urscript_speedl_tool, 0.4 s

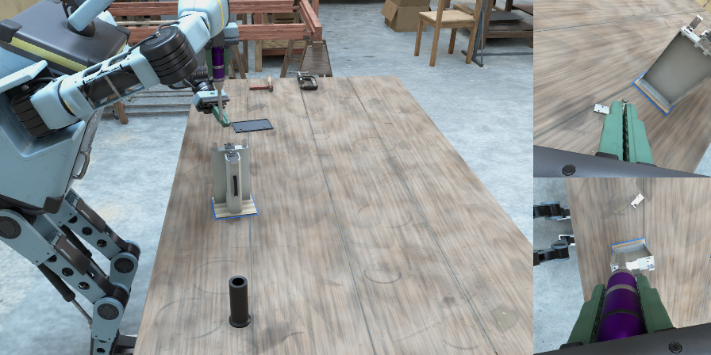R -136 441 1384, 0 100 1, 98 0 22, 32. L -140 671 1563, 52 52 -68, -71 -19 -68, 2. Base. Camera 831, -1 49 87, 100 1 0

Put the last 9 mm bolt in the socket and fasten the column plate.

speedl(in_tool([0.000, 0.000, 0.000, 0.00, 0.00, 0.00]), a=5) # right
rq_move(254) # right
speedl(in_tool([0.121, 0.180, 0.098, -0.10, 0.62, 0.33]), a=5) # left
rq_move(244) # left
set_base([0.000, 0.000, 0.000])
